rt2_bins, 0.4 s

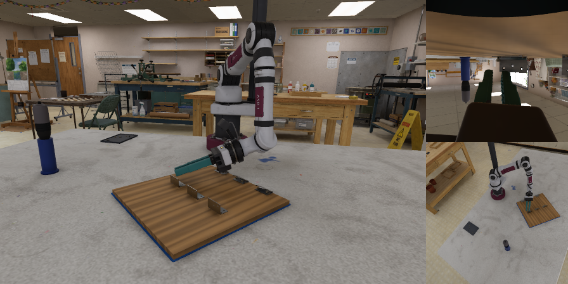R 395 -68 42, 34 -88 -32, 94 33 9, 11. Camera 1015 151 295, -95 -20 -26, -21 98 2

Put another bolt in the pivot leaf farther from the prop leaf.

0 121 107 139 148 97 88 220
